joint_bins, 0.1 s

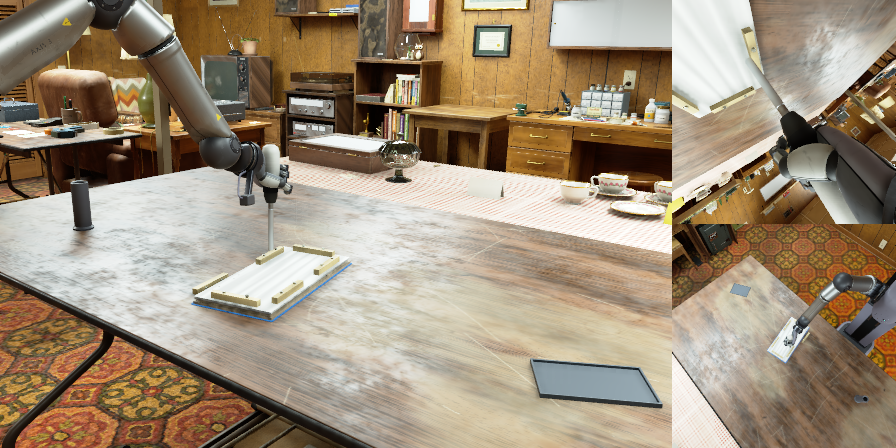R joints 132 18 -12 98 -37 39 -85, 636 -321 174, 83 -53 -20, 43 82 -39, 0, tips 32 55 85, 17 30 59, 5 28 61, -8 28 59. Torso joints 728. Base. Camera -295 -1114 438, 77 58 -27, 60 -80 1

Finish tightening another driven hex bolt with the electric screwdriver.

127 136 128 119 114 124 137 0 128 128 128 128 128 128 128 128 128 128 128 128 128 128 128 128
